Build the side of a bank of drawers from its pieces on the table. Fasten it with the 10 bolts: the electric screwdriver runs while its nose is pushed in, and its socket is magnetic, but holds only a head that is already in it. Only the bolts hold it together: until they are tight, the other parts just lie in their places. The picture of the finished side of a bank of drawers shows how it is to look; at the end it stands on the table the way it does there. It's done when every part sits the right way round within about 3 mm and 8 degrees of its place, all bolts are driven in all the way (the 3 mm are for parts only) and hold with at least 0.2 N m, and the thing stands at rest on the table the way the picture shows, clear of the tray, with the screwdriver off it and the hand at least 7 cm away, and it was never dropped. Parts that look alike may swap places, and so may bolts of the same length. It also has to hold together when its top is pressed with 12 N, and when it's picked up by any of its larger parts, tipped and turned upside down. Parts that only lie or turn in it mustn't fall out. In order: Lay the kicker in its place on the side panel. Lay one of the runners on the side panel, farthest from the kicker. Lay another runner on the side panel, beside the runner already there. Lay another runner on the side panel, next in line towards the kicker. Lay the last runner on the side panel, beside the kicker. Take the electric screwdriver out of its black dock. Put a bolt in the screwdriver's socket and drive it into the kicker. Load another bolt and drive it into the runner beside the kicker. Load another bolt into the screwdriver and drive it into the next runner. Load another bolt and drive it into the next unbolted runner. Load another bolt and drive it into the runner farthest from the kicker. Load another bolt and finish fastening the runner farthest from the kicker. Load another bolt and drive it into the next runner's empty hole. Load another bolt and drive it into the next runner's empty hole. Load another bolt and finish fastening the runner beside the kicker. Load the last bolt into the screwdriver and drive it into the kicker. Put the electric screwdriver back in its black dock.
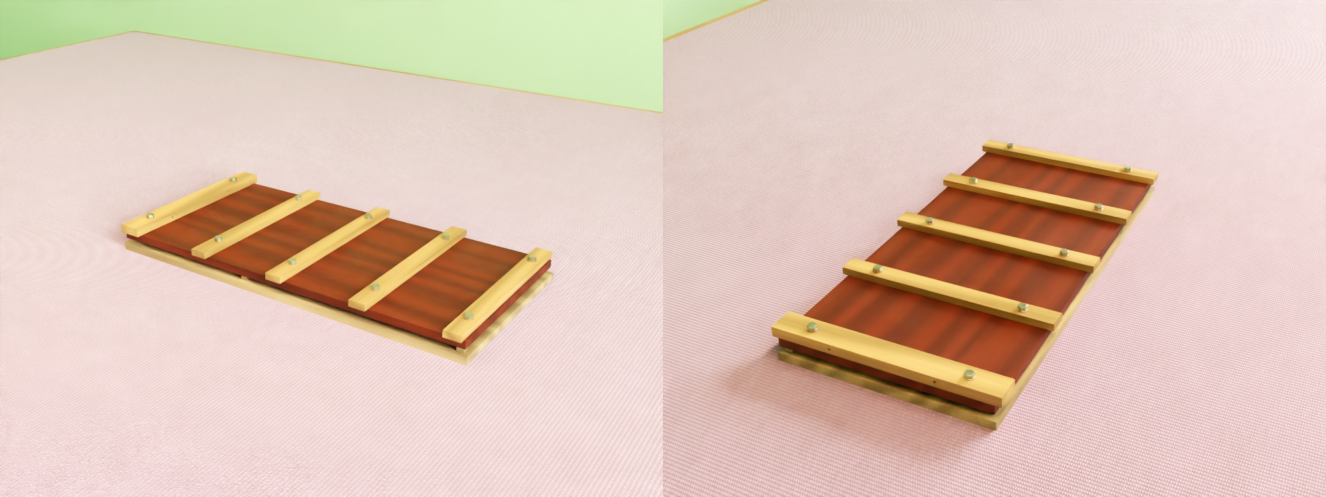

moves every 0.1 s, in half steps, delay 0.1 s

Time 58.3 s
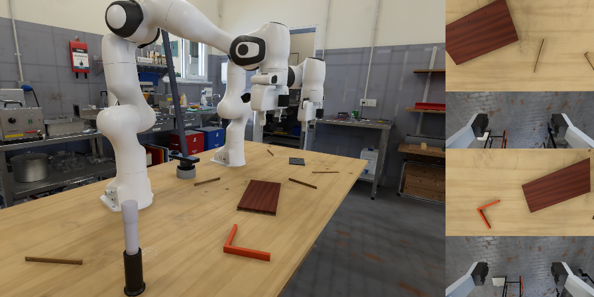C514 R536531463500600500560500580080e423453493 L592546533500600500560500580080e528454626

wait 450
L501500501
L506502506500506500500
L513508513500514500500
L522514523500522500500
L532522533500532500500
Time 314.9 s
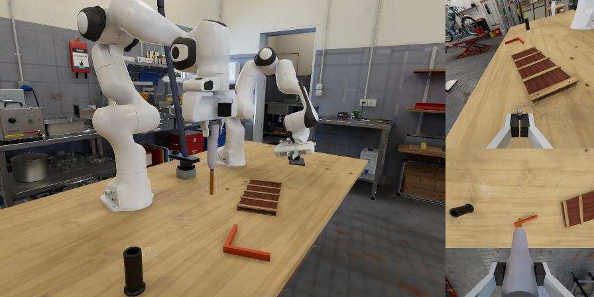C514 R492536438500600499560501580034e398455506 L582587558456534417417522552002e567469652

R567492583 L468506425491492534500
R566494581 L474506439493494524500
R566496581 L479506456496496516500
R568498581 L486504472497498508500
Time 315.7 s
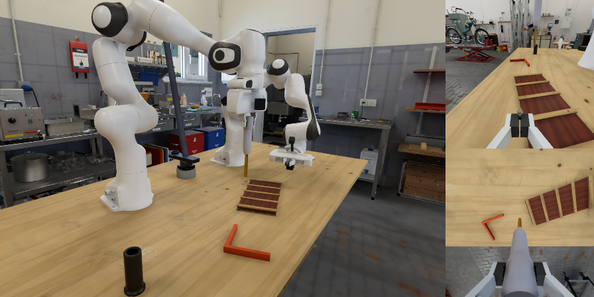C514 R521534473500600500560500580034e408453503 L573587538456513411411501545002e584485650

R568494584
R568496584 L499500499
R568496584
R567498586 L500500500
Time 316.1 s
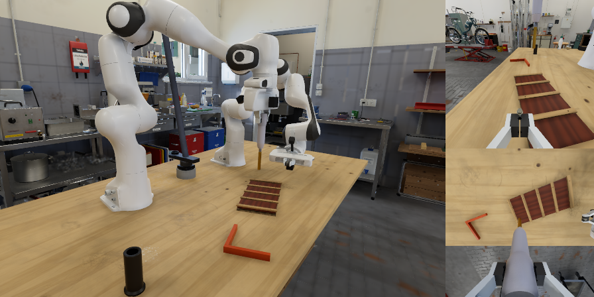C514 R536533491500600500560501580034e419453500 L573588538456514411411501545002e584485650

R567500586
R568500584
R568498587
R567496586
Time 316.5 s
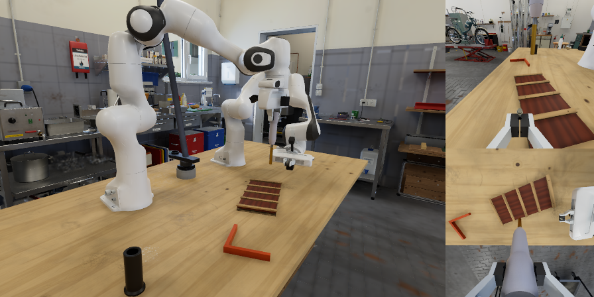C514 R550533510500600500560501580034e434456497 L573588538456514411411501545002e584485650

R565498584
R563500576
R557500570
R547500557
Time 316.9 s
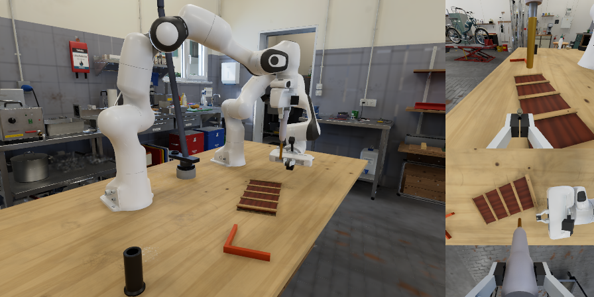C514 R564533527499600500560501580034e450462496 L573588538456514411411501545002e584485650

R538500544
R528500531
R518500519
R508500509
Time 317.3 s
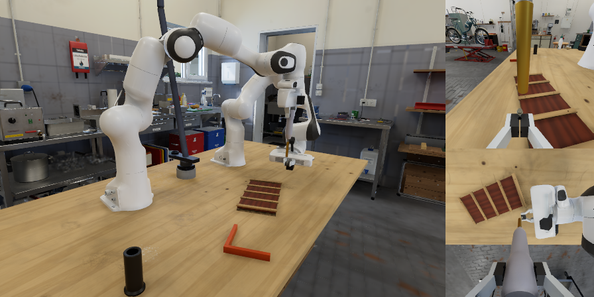C514 R572533537500600500560500580034e460468497 L573588538456514411411501545002e584485650

hold
hold
R500498500
hold
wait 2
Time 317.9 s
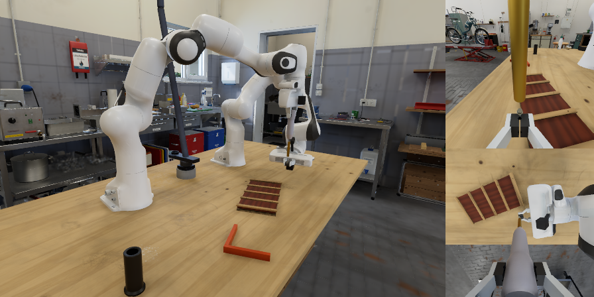C514 R574534539500600500560500580034e461469498 L573588538456514411411501545002e584485650

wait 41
R500500500
R500504500
R500510500
R499516499
R497518497
R499516499
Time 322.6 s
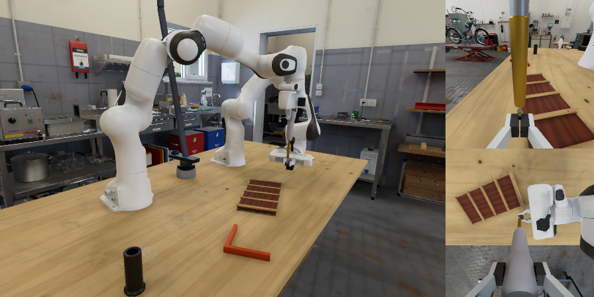C514 R573536539500600500560500580034e461469497 L573588538456514411411501545002e584485650

R500510500
R500508500
R500504500500490500500
R500502500500458500500
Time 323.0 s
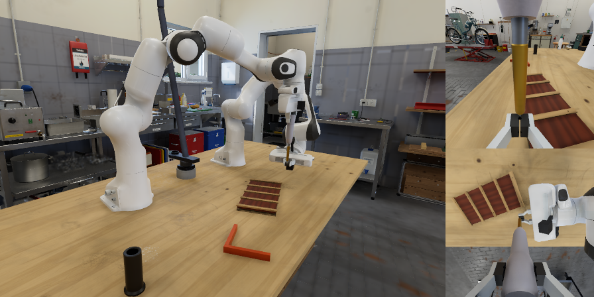C514 R573539538500600500560500580034e462470497 L573588538456514411411501545002e584485650

R500500500500430500500
R500500500500418500500
R500502500500418500500
R500500500500418500500
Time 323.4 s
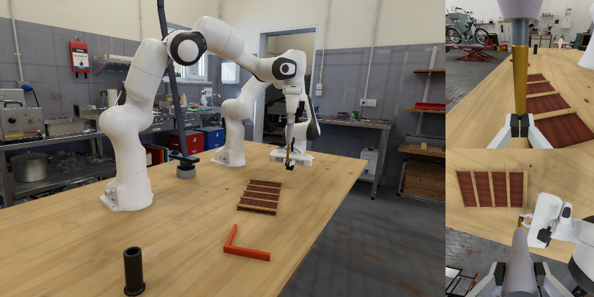C514 R573539538500600500519500598034e462470496 L573588538456514411411501545002e584485650

R500500500500418500500
R500500500500418500500
R500502500500440500500
R500502500500502500500
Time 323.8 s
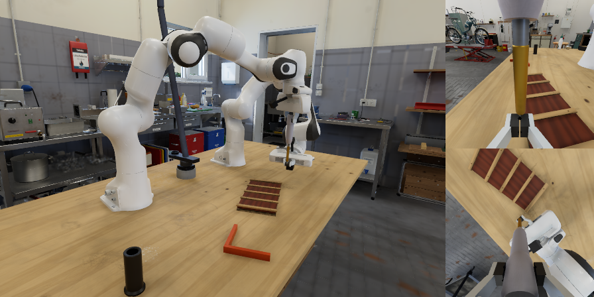C514 R573539538500600500458500591034e463471494 L573588538456514411411501545002e584485650

R500502500500558500500 L500498500
R500500500500580500500
R501502499500582500500
R500502500500582500500
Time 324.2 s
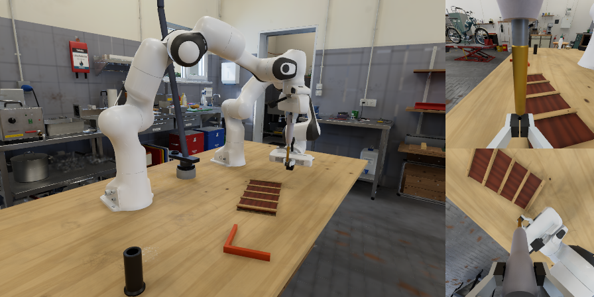C514 R573539538500600500483500599034e462470495 L573588538456514411411501545002e584485650

R500502500500582500500
R499502501500582500500
R500502500500572500500
R500502500500540500500
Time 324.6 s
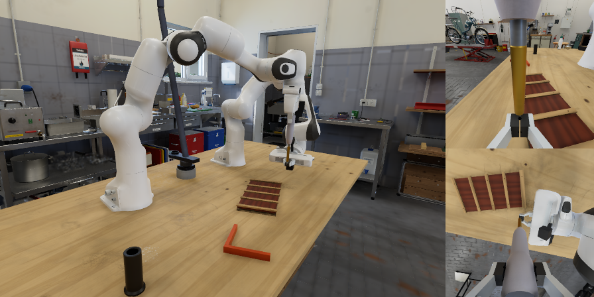C514 R573539538500600500537500593034e462470497 L573588538456514411411501545002e584485650

R500504500500512500500
hold
hold
hold
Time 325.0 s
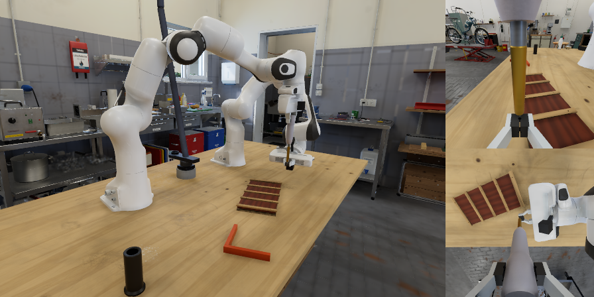C514 R573539538500600500560500580034e461470498 L573588538456514411411501545001e584485650

hold
hold
hold
hold
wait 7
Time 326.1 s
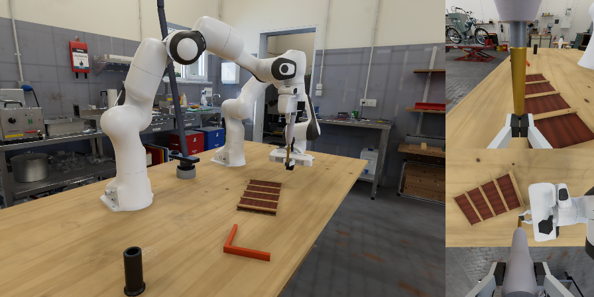C514 R573539538500600500560500580034e461470498 L573588538456514411411501545001e584485650

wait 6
R500500500
R500496500
R500492500
R500484500
R500478500
R500480500
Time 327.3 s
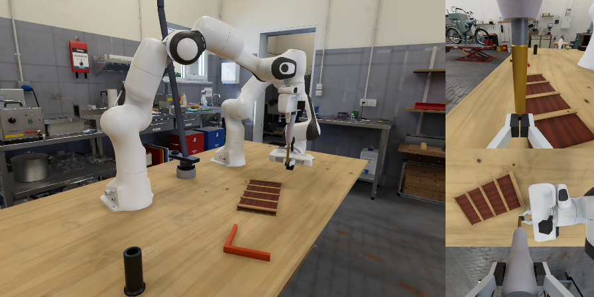C514 R573538538500600500560500580034e461469498 L573587538456513411411501545002e584485650

R500490500
hold
R500496500
hold
hold
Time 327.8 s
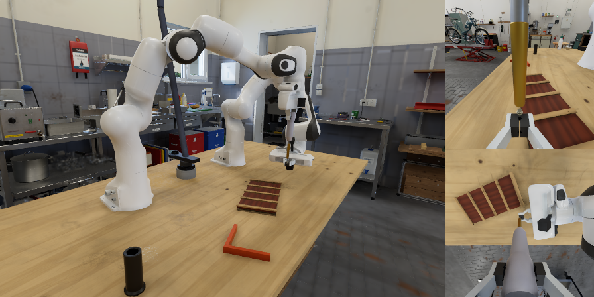C514 R573536538500600500560500580034e461469498 L573587538456514411411501545002e584485650

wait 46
R500504500
R499510499
R499514499
R499514499
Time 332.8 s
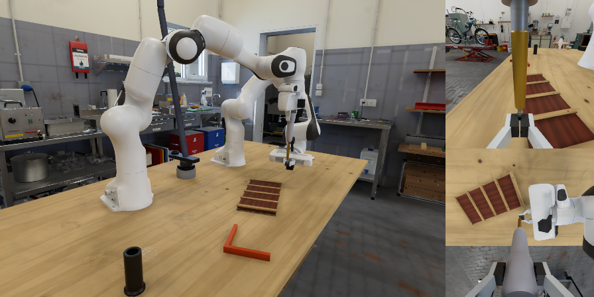C514 R573537538500600500560500580034e461469498 L573587538456514411411501545002e584485650

R500510500
R501506499500494500500
R500502500500466500500
R500502500500434500500
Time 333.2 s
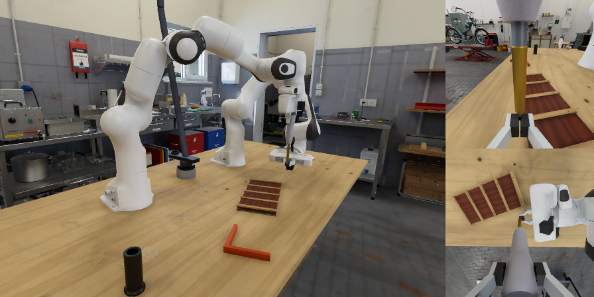C514 R573539538500600500556500583034e461469498 L573588538456514411411501545002e584485650

R501500501500418500500
R501500501500418500500
R500500500500418500500
R500500500500418500500
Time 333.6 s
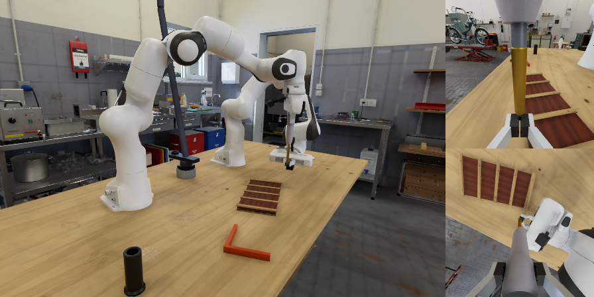C514 R573539538500600500499500600034e462470496 L573588538456514411411501545002e584485650

R500500500500418500500
R499500501500430500500
R499498501500488500500
R500498500501552501500
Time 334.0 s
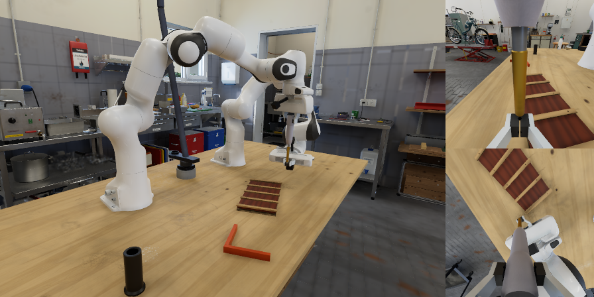C514 R573540538500600500448501586034e463470494 L573587538456514411411501545002e584485650

R501498501501580501500
R500498500500582500500
R499498501500582500500
R500498500500582500500
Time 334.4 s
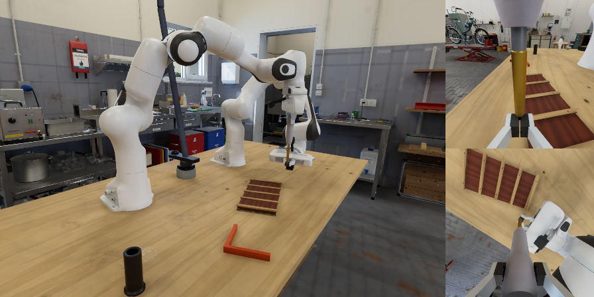C514 R573540538500600500504500600034e462470496 L573587538456513411411501545002e584485650

R500498500501582501500
R500498500501574501500
R499500501500544500500
R499500501500516500500
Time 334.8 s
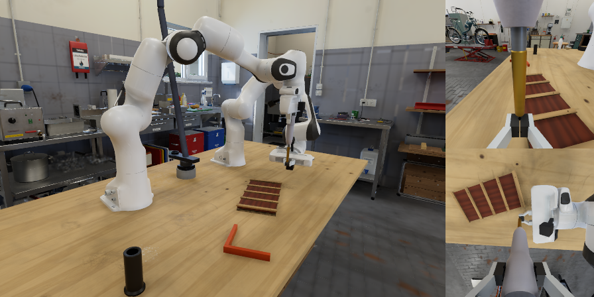C514 R573540538500600500557500582034e461469498 L573587538456514411411501545001e584485650

hold
hold
hold
hold
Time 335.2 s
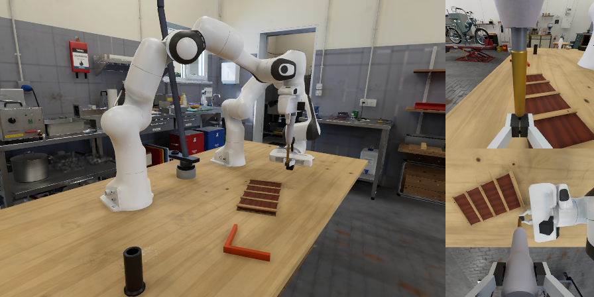C514 R573540538500600500560500580034e461469499 L573587538456514411411501545001e584485650

hold
hold
hold
hold
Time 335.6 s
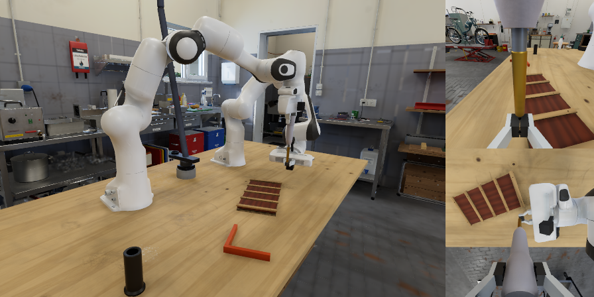C514 R573540538500600500560500580034e461469499 L573587538456514411411501545001e584485650

hold
hold
hold
hold
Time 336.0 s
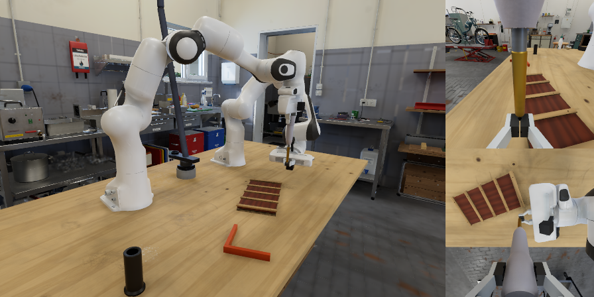C514 R573540538500600500560500580034e461469499 L573587538456514411411501545002e584485650

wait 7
L500500500500500500514
L500500500500500500512
hold
hold
hold
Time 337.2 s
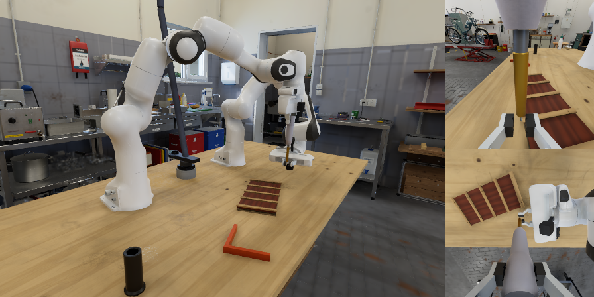C514 R573540538500600500560500580034e461469498 L573587538456514411411501545014e584485650

hold
hold
hold
hold
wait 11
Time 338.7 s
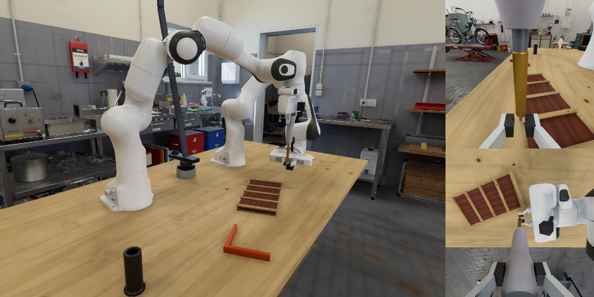C514 R573540538500600500560500580034e461469498 L573587538456514411411501545014e584485650

hold
hold
hold
hold
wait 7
